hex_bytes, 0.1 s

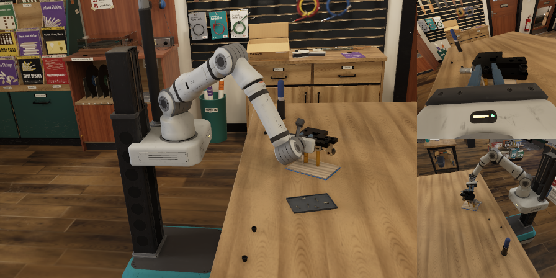R 322 600 1438, 46 14 88, 88 7 -47, 24. Base. Camera 758, -3 38 93, 100 7 0

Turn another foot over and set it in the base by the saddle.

8397F77F7800800800C8A800800800
